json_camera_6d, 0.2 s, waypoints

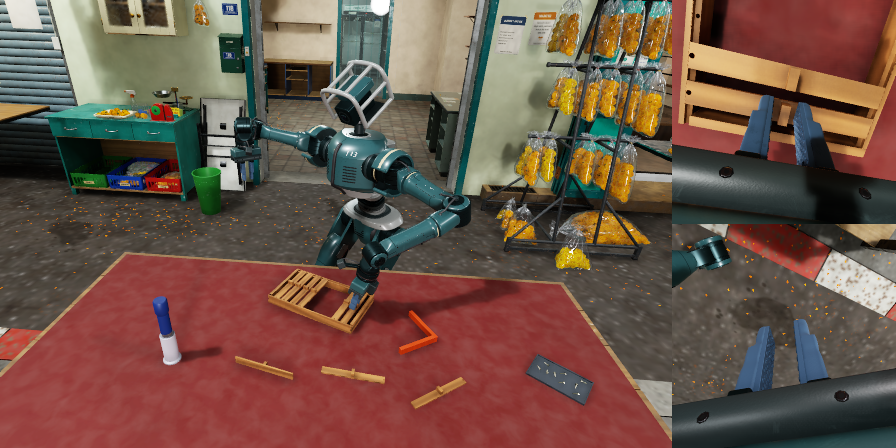R -359 -192 1610, -3 88 47, -83 23 -50, 20. L 61 256 1281, -25 80 55, 46 -40 79, 21. Base. Camera 1625, 3 -88 -47
{"right": {"position": [-0.359, -0.192, 1.610], "rotation": [0.550, 0.406, -0.730, -0.835, 0.232, -0.499], "gripper": 0.020}, "left": {"position": [0.061, 0.256, 1.281], "rotation": [-0.852, -0.452, 0.264, 0.457, -0.400, 0.794], "gripper": 0.021}, "base": [0.000, 0.000, 0.000]}

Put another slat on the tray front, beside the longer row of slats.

{"right": {"position": [-0.359, -0.192, 1.610], "rotation": [0.550, 0.406, -0.730, -0.835, 0.232, -0.500], "gripper": 0.020}, "left": {"position": [0.060, 0.253, 1.280], "rotation": [-0.852, -0.452, 0.263, 0.457, -0.398, 0.796], "gripper": 0.021}, "base": [0.000, 0.000, 0.000]}
